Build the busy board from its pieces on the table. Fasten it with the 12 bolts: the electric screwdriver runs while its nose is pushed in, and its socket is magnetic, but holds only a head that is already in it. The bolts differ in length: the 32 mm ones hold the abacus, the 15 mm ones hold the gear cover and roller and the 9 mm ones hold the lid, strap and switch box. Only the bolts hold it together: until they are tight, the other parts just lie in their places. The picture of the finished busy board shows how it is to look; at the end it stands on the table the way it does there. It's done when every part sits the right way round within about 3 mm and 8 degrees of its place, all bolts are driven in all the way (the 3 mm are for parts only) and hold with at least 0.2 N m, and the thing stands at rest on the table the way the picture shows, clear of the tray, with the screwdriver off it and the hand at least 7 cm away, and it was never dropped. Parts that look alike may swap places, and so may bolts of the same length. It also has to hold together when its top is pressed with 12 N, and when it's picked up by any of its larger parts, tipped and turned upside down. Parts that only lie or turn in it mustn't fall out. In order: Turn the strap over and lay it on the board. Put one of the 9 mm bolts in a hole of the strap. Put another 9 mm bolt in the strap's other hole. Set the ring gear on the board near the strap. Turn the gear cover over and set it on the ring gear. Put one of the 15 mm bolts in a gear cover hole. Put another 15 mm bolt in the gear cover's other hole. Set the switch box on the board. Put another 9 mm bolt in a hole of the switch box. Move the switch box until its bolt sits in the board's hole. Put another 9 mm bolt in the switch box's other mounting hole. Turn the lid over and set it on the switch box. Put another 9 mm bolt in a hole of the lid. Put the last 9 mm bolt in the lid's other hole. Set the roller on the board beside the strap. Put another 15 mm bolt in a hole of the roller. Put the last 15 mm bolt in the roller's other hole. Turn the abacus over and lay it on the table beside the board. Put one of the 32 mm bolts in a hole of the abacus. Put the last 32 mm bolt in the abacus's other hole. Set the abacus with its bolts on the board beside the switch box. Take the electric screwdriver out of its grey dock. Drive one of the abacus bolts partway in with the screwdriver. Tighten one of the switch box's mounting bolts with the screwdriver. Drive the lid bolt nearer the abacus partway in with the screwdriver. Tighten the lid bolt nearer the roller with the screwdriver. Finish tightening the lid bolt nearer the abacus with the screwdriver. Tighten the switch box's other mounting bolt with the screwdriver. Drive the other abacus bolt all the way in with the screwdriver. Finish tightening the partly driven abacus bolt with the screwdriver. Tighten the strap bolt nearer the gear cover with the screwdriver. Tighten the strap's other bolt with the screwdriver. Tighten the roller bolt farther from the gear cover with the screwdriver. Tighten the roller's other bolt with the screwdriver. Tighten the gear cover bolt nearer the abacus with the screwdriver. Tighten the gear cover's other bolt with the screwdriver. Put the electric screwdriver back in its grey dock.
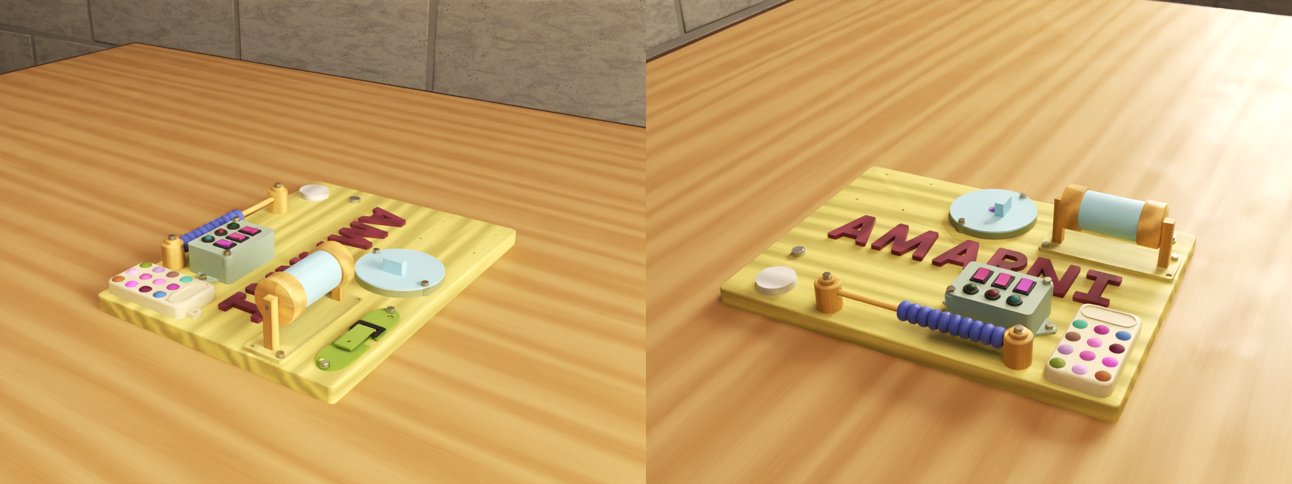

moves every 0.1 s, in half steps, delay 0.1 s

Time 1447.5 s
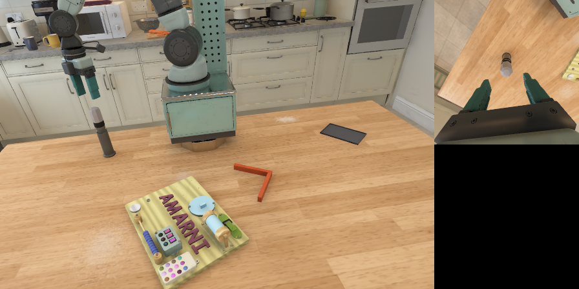C533 R383580468499600499585500447070e435461487

hold
hold
hold
hold
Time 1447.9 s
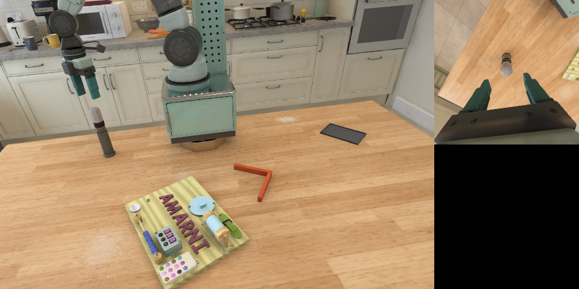C533 R383580468499600499585500447070e435461487

hold
hold
hold
hold
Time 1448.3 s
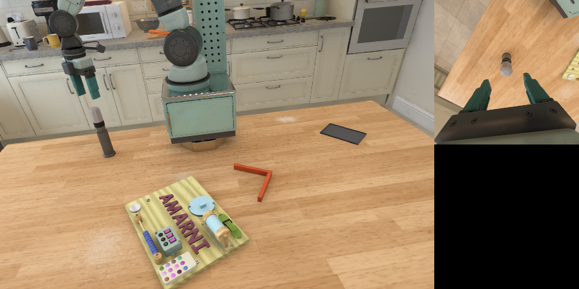C533 R383580468499600499585500447070e435461487

done
